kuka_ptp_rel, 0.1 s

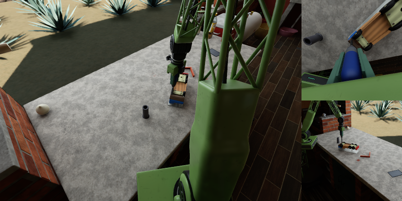R joints 5 22 129 0 29 -42, 625 -45 202, -1 0 -100, 61 -79 -1, 33. Torso joints 580. Base. Head -8 48. Camera 18 184 740, 66 -9 -74, -14 -99 0

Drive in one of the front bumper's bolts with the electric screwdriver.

PTP_REL {A1 0.00, A2 0.06, A3 -0.02, A4 0.00, A5 -0.04, A6 0.00}
GRIP(0.0)
